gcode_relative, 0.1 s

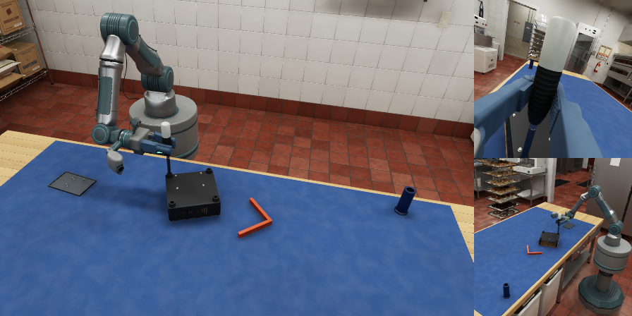R 543 269 210, 7 100 -1, 100 -7 0, 26. Base. Camera 1429 695 884, -79 -17 -59, -23 97 3

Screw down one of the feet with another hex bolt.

G91 G1 X-1.1 Y-0.1 Z0.0 A0.0 B0.0 C0.0 S0.0
